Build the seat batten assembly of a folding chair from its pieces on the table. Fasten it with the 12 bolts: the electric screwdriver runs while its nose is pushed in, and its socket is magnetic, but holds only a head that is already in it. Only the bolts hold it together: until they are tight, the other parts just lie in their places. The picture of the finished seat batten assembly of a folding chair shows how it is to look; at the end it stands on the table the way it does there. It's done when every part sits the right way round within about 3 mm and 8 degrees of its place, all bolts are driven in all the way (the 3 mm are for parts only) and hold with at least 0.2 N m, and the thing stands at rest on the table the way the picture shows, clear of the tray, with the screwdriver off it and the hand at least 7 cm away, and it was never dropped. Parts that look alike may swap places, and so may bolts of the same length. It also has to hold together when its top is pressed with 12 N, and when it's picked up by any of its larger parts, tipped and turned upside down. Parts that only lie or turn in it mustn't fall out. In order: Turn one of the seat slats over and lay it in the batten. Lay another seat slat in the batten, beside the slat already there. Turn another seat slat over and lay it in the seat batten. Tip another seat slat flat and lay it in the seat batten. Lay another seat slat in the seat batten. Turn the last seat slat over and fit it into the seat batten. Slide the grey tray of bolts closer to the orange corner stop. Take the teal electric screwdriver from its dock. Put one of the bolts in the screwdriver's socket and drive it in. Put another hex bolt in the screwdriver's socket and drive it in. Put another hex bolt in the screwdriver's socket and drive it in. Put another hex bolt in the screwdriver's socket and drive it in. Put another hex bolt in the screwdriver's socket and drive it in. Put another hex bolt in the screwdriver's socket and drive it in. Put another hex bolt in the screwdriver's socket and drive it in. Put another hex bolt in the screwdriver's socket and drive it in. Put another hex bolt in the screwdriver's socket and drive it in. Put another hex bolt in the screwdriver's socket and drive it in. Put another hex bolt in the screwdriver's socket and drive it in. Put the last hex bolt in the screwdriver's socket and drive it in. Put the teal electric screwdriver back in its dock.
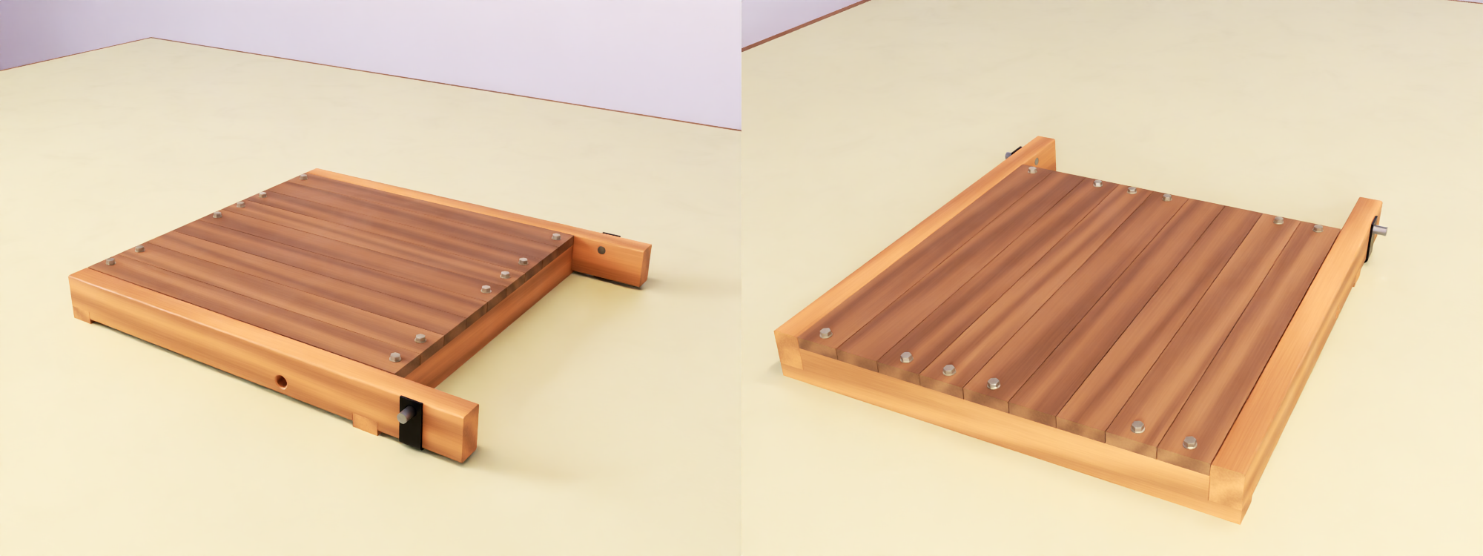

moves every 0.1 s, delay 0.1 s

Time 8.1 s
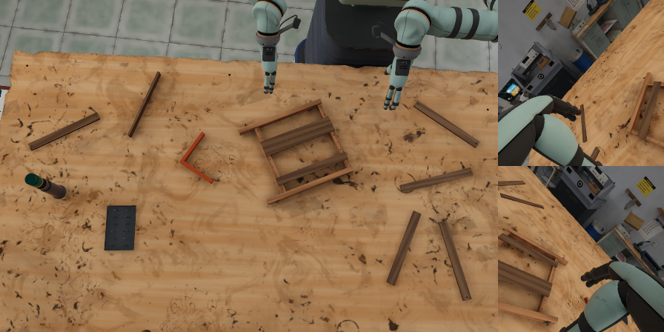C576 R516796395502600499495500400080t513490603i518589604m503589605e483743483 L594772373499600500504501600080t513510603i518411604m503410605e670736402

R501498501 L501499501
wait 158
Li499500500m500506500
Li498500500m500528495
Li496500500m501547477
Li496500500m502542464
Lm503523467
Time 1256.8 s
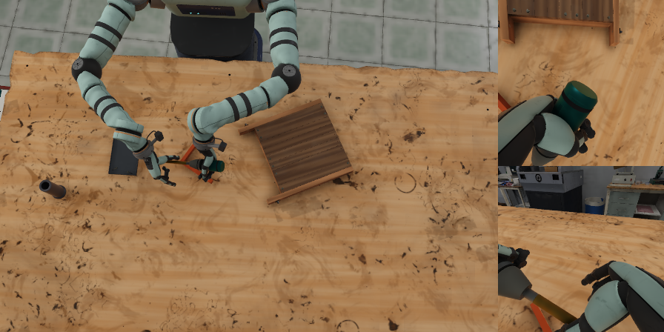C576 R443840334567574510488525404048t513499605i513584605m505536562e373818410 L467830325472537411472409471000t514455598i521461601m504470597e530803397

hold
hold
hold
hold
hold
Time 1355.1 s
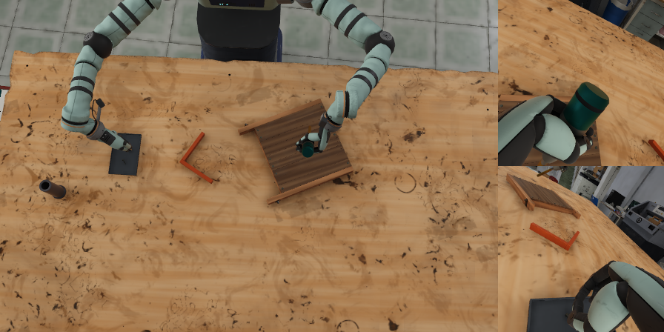C576 R399855360521596519573498432000t515532590i516541591m506537558e377828437 L541822349414551497460436565000t512466602i520456603m505462601e604809428

Lm499507495
L499498501501499500500
L496499500501497501500
L490500499502493502500
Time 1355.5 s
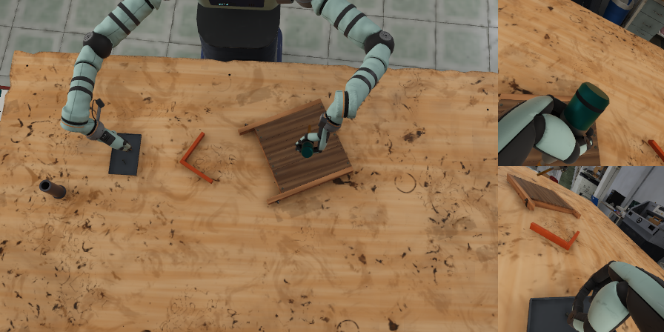C576 R399855360521596519573498432000t515532590i516541591m506537558e377828437 L539822348414550495459435564000t512466602i520456603m504462600e603809428

L483501498504489503500
L479501498506488504500
L479501499506487504500
L483500499504489503500
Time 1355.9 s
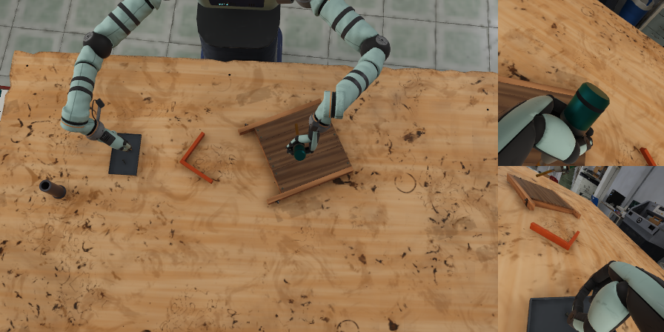C576 R399855360521596519573498432000t515532590i516541591m506537558e377828437 L531824347413546484452428550000t512466602i520456603m504462600e599810424

L489499499502493502500
L488500499503492502500
L481501498505488503500
L475502496506485504500
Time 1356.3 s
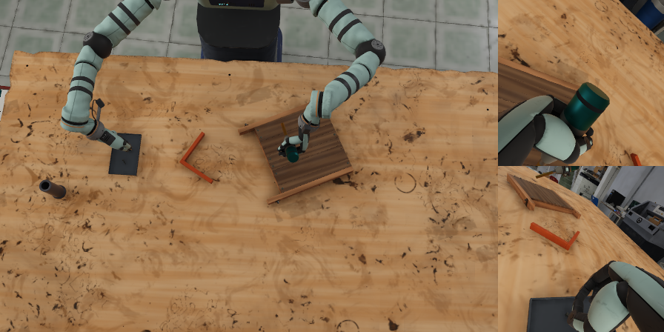C576 R399855360521596519573498432000t515532590i516541591m506537558e377828437 L524825345414544473449423539000t512466602i520456603m504462600e595811420

R500499501 L474502496507484505500
L474502497507484505500
L475502497507484505500
L475501497506484505500
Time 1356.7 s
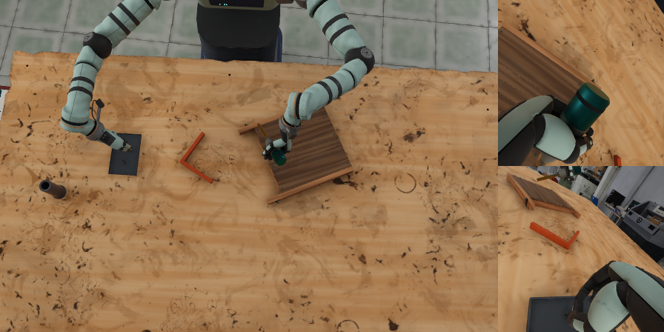C576 R399855359521596519573498432000t515532590i516541591m506537558e377828437 L512827342419541457448416517000t512466602i520456603m504462600e586811414

L475502497507484504500
L475501497507484504500
L474502498506484505500
L475502498506484505500
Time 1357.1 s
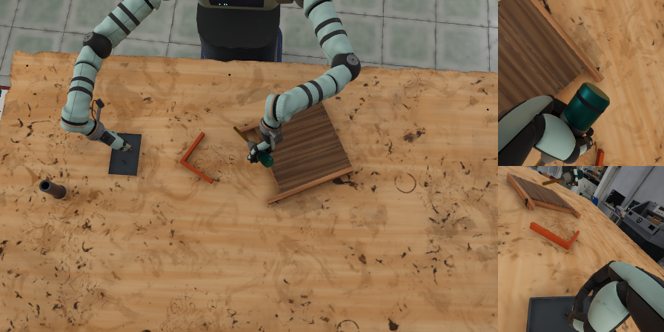C576 R399855359521596519573498432000t515532590i516541591m506537558e377828437 L501828340429540442453412496000t512465602i520456603m504462600e574811409

L476501497507484505500t501481491
L477502497506485504500e467503492
L480501497505488503500
L485500498504491503500i497510496
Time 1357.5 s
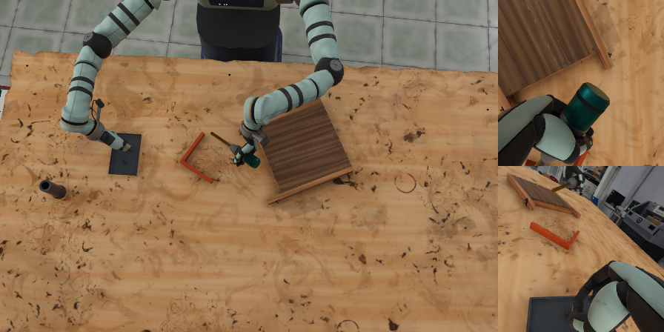C576 R399855359521596519573498432000t515532590i516541591m506537558e377828437 L491830337440542432462410478000t512465601i520456603m504462600e561811406

L491499500502494502500t501481492m500507495
L496498501501497501500
Li498511495
hold
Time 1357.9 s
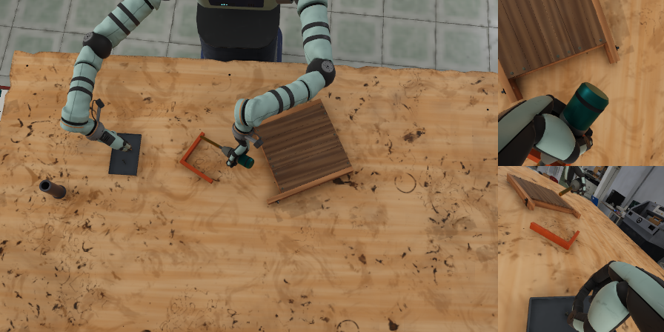C576 R399855359521596519573498432000t515532590i516541591m506537558e377828437 L488830336444543429465410474000t512465602i518456603m504462600e557811406

hold
hold
hold
hold
hold
Lt500481491
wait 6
Lt499481492
hold
hold
hold
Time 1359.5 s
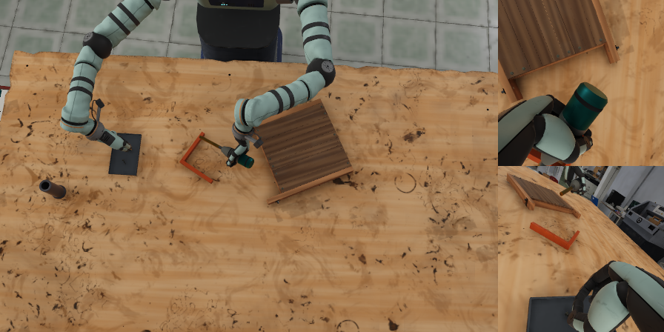C576 R399855359521596519573498432000t515532590i516541591m506537558e377828437 L488831336444542429465410474000t512466602i517457603m504462600e557811406

hold
hold
hold
Lm500508494
Lt498481491
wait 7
Lt497482492
hold
hold
hold
Li501510496
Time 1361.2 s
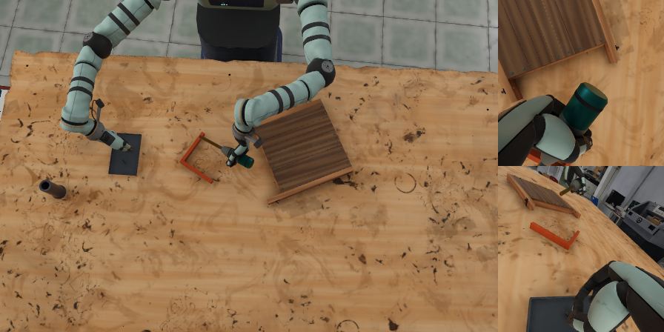C576 R399855359521596519573498432000t515532590i516541591m506537558e377828437 L488831336444542429465410474000t512465602i517457603m504462600e557811406

hold
Li500507498
Li498502500
hold
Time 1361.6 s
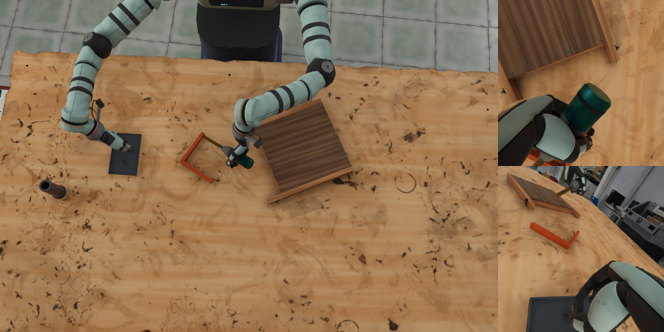C576 R399855359521596519573498432000t515532590i516541591m506537558e377828437 L488831336444542429465410474000t512465602i520455604m504462600e557811406

Li498506498
Li498510496
hold
Li498508497
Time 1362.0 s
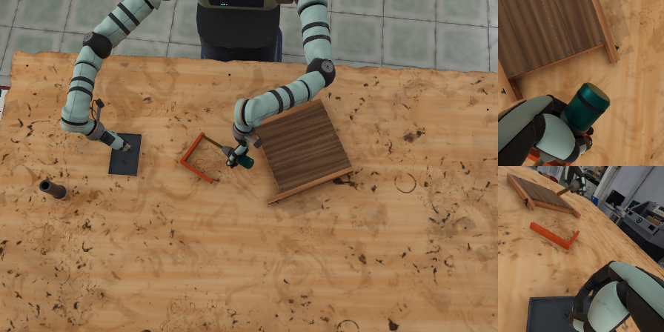C576 R399855359521596519573498432000t515532590i516541591m506537558e377828437 L488831336444542429465410474000t512465602i520456603m504462600e557811406

Li498506498
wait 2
Li498507497
Lt497483492
hold
Li498506498
hold
Lm500509493
Li498507497
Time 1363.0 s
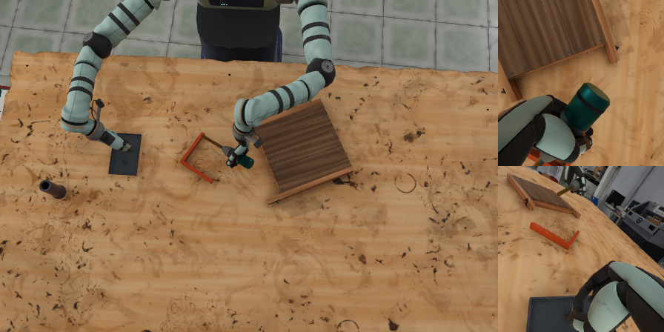C576 R399855359521596519573498432000t515532590i516541591m506537558e377828437 L488831336444542429465410474000t512465602i519456603m504462600e557811406

Li498508497
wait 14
Lt497484493
hold
hold
hold
hold
hold
R501498502500501500500t501500500i500501500m500500501
R501497501500503500500t500501500i500502500m500500502
R500497500500507501500t500497501i499508501m500499503
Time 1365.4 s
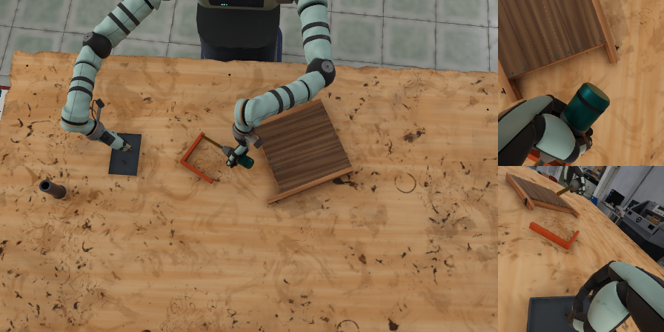C576 R399855359521596519572498430000t515532590i516542591m506537559e376828438 L488831336444542429465410474000t512465602i519456603m504462600e557811406

R499498500500511502500i499508501m500499503
R499499499500514503500t500497500m500500502
R499500498500516503500
R498499498499517503500
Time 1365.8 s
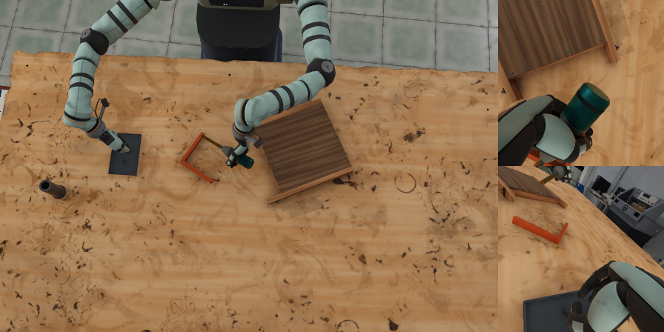C576 R398855358521597515556501417001t515529590i515550592m506536562e373828442 L488831336444542429465410474000t512465602i519456603m504462600e557811406

R498499498499518503500
R498499498500518503500 Lt496484493m499510493
R499500498500518503500
R499500498500518504500
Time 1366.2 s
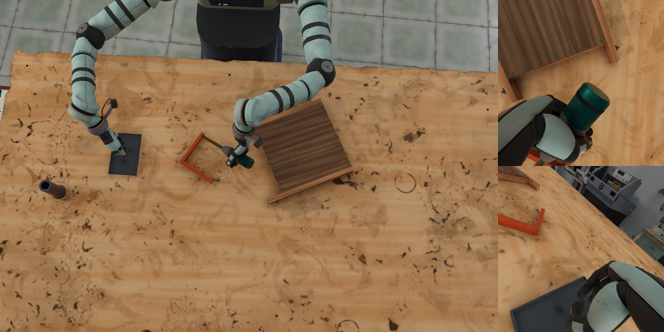C576 R396856357519598509531503405002t515529590i515550592m506536562e370827446 L488831336444542429465410474000t512465602i519456603m505462601e557811406

R499500498500518504500 Lm499510492
R499499497500518503500
R498499498500517503500
R498500498500517503500
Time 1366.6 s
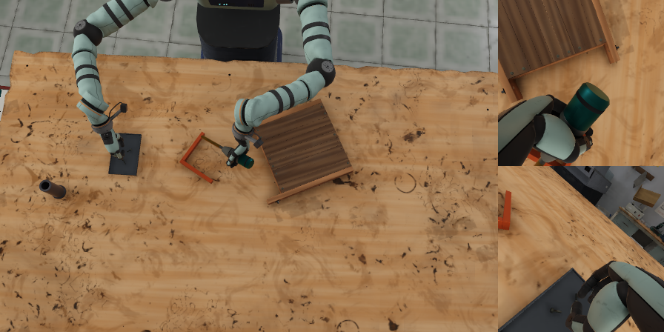C576 R395857355516599505503505400002t515529590i515550592m506536562e369824447 L488831336444542429465410474000t512465602i519456603m505462600e557811406

R498500498500518504500
R499499498500518504500
R499499498500518503500
R499500498500518503500
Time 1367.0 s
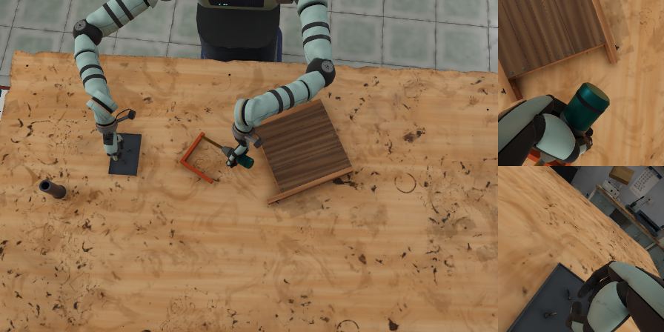C576 R394858354512599502475505403002t515529590i515550592m506536562e370823445 L488831336444542429465410474000t512465602i519456603m504462600e557811406

R498499497500518504500
R498499497500518504500
R499499497500518504500
R499499498499518504500
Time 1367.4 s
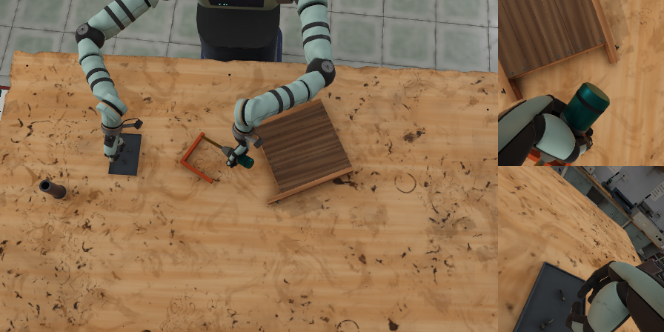C576 R393858352507600499449503414002t515529590i515550592m506536562e373823441 L488831336444542429465410474000t512465602i519456603m504462600e557811406

R500500498500517503500
R499499498500515503500
R500500498500513503500
R500499499500510502500
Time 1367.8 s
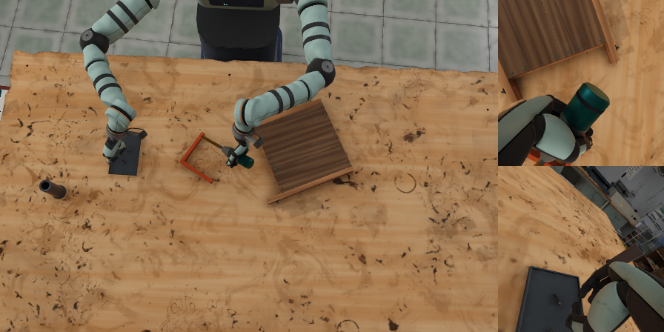C576 R392859351502600498430501428002t515529590i515550592m506536562e377823436 L488831336444542429465410474000t512465602i519456603m504462600e557811406

R501499500500506501500
R500498501500503501500
hold
hold
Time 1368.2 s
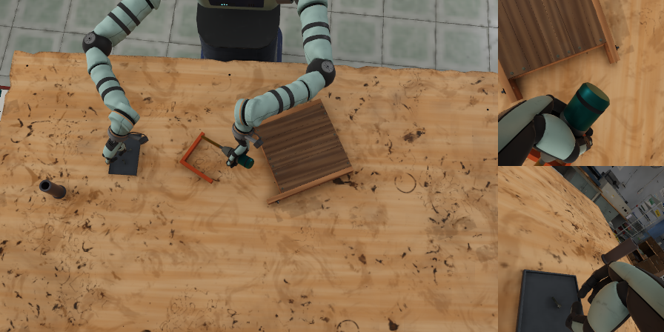C576 R392860350501600499426500433002t515529590i515550592m506536562e378823435 L488831336444542429465410474000t512465602i519456603m504462600e557811406

hold
hold
hold
hold
hold
hold
hold
hold
hold
hold
hold
hold
hold
Lm499511491
hold
hold
hold
hold
hold
hold
hold
hold
hold
hold
hold
hold
hold
hold
hold
hold
hold
hold
hold
hold
hold
hold
hold
hold
hold
hold
hold
hold
hold
hold
hold
hold
hold
hold
hold
hold
hold
hold
hold
hold
hold
hold
hold
hold
Lm499511490
hold
hold
hold
hold
hold
hold
hold
hold
hold
hold
hold
hold
hold
hold
hold
hold
hold
Lm499512490
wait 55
Lt497484494
hold
hold
Lt496484493
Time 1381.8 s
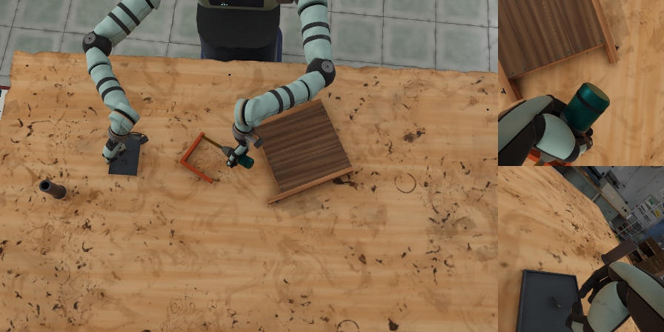C576 R392860350501600499426500432002t515529590i515550592m506536562e378823435 L488831336444542429465410474000t512465602i519456603m504462600e557811406

hold
hold
hold
hold
hold
Lm499512489
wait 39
R502498502500498500500
R502497502500495499500
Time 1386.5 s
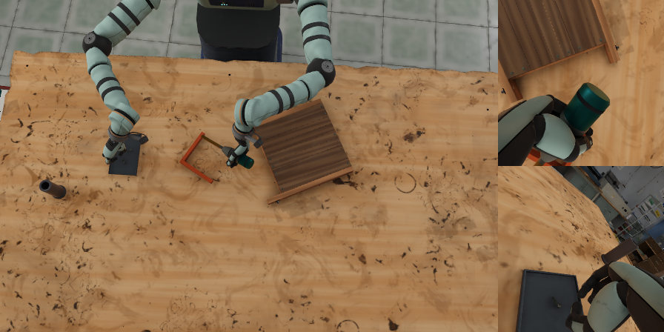C576 R392860350501600499427500432002t515529590i515550592m506536562e378823435 L488831336444542429465410474000t512465602i519456603m504462600e557811406

R501497503499492499500
R501497503499489498500
R502497503499485497500
R502498504499483497500
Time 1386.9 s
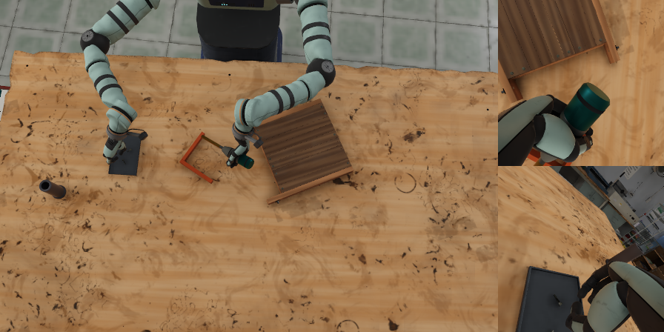C576 R392859351504600498437501422002t515529590i515550592m506536562e375823438 L488831336444542429465410474000t512465602i519456603m504462600e557811406

R502497504499482497500
R502497504499482496500
R502498505500482496500
R502498505499482497500
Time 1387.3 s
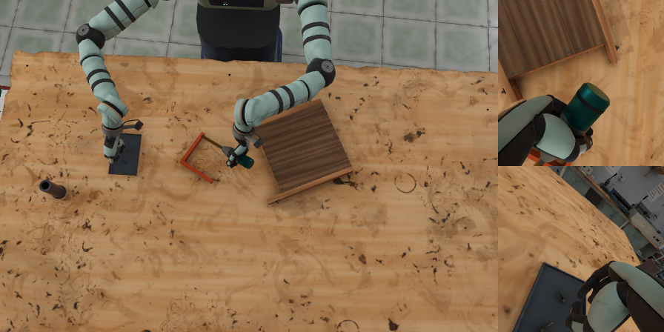C576 R393859352509600499461502408002t515529590i515550592m506536562e371824443 L488831336444542429465410474000t512465602i519456603m504462600e557811406

R502497504499482497500
R502498504499482496500
R502498504499482496500
R501498504500482497500
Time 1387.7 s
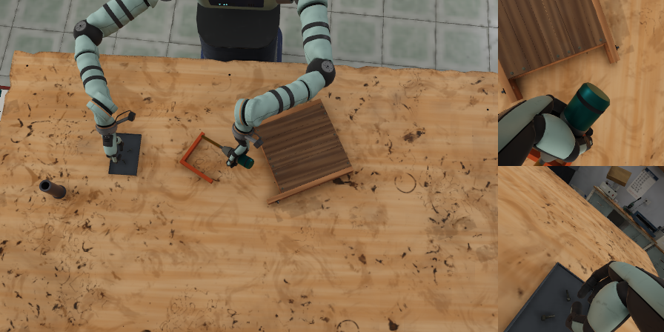C576 R393859353515599501489502401002t515529590i515550592m506536562e369825447 L488831336444542429465410474000t512465602i519456603m504462600e557811406

R501498504500482497500
R502498503499482497500
R503498503499482497500
R503498503499483497500
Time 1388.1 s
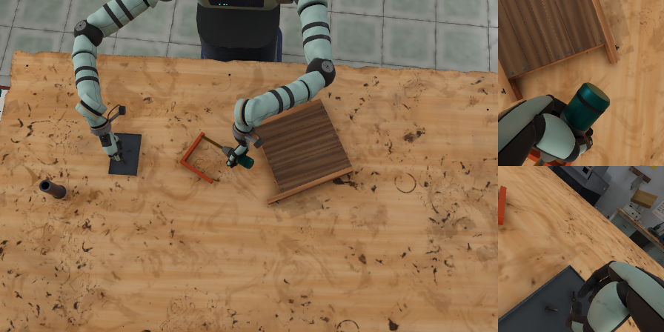C576 R394859354518598504517501401002t515529590i515550592m506536562e370827446 L488831336444542429465410474000t512465602i519456603m504462600e557811406

R502498503499485497500
R502498503500488498500
R502497503500492499500
R501498503500495499500
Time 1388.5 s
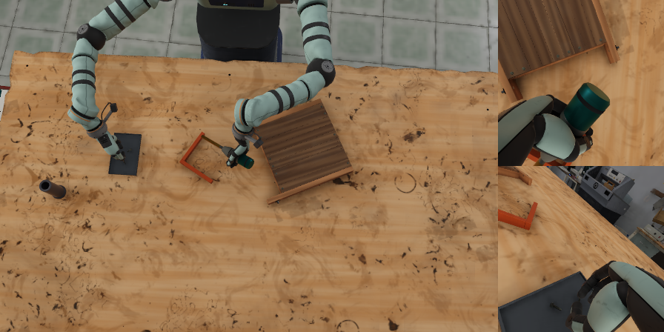C576 R395859355521597508537499407002t515529590i515550592m506536562e371828444 L488831336444542429465410474000t512465602i519456603m504462600e557811406

R501498502
hold
hold
hold
Lm499513489
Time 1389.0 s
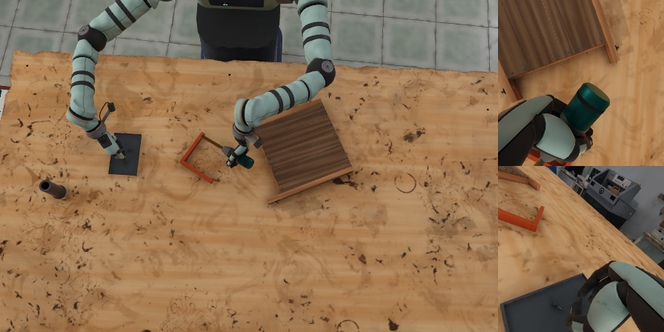C576 R395859355522597508540499408002t515529590i515550592m506536562e372829444 L488831336444542429465410474000t512465602i519456603m504462600e557811406

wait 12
Li499507498
hold
hold
Li498507497
hold
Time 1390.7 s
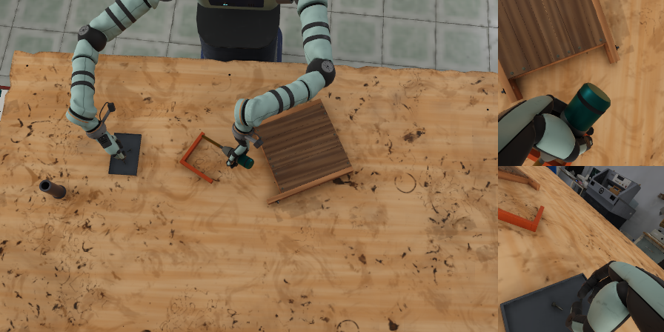C576 R395859355522597508540499408002t515529590i515550592m506536562e372829444 L488831336444542429465410474000t512465602i521456603m504462600e557811406

hold
Li498506498
hold
R501499502
R504505504500499500500 Li498507498
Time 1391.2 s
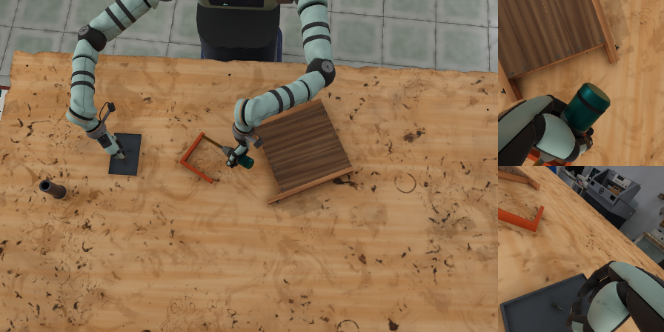C576 R395859355522597508540499408002t515529590i515550592m506536562e372829444 L488831336444542429465410474000t512465602i520456603m504462600e557811406

R508511505500497500500
R508515505 Li498508497
R505516505500498500500
R503511504
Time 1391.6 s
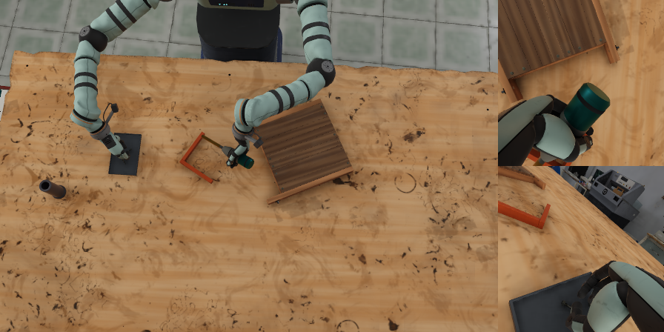C576 R397865356521597509542499409002t515529590i515550592m506536562e372832445 L488831336444542429465410474000t512465602i520456604m504462600e557811406

R502506502
R502503502
R501502502
hold
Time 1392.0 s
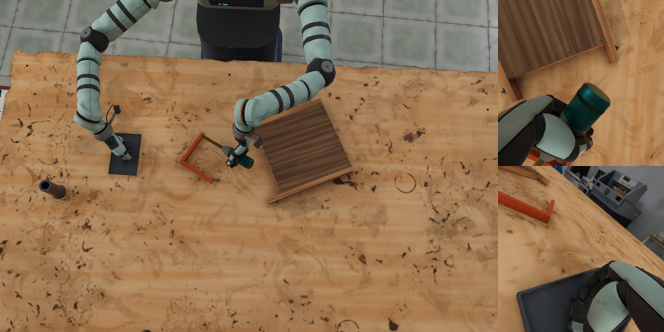C576 R398868357521597509543499410001t515529590i515550591m506536562e372833446 L488830337444542429465410474000t512465602i520456603m504462600e557811406

Rt500499501i499501500
Ri499501501
Rt500499502
hold
Rt500498502i499502501
hold
R501500501t500498502
Rt500502501i500497501
Rt500504501i501496501
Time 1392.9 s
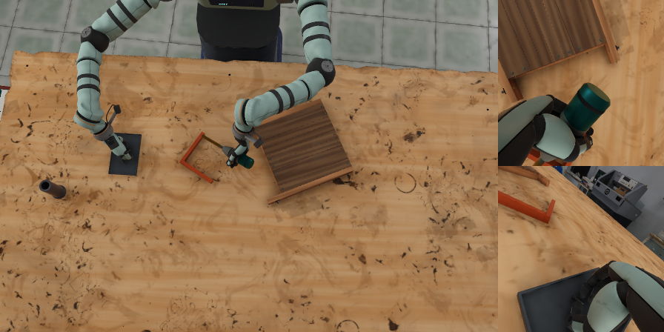C576 R398868357521597509543499410001t515529590i515550592m506536562e372833445 L488831337444542429465410474000t512465602i520456603m504462600e557811406

R501500502i501495500
Rt500503500i501495500
Rt500503500i500496500
Rt500498500i499500500
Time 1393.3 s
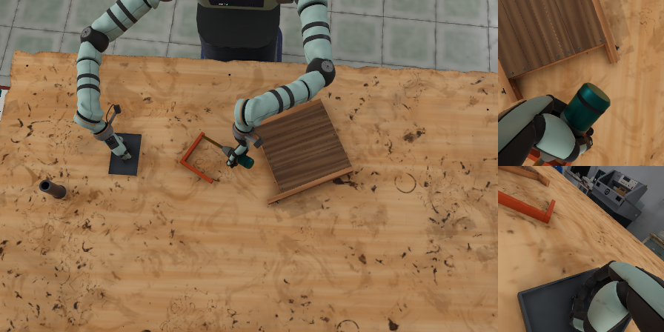C576 R398868357521597509543499410000t515533590i516544592m506536562e372833446 L488830337444542429465410474000t512465602i520456603m504462600e557811406

R501499501t500500499i500499499m500500499
Rm500500498
Rt500501500m500500498
R501498502m500500498
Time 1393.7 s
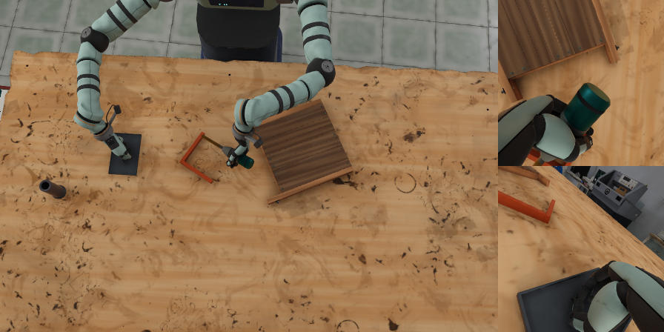C576 R398869357521597509543499410000t515532590i516544591m506536560e372833446 L488831336444542429465410474000t512465602i520456603m504462600e557811406

R501497502m500500498
R501496501
R501495501
R501494501
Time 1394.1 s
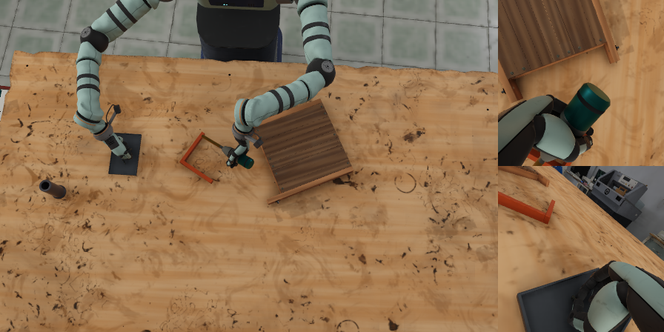C576 R398868357521597510543499410000t515533590i516544591m506536558e372833446 L488831336444542429465410474000t512465602i520456603m504462600e557811406

R501494501
hold
hold
Lm499512489
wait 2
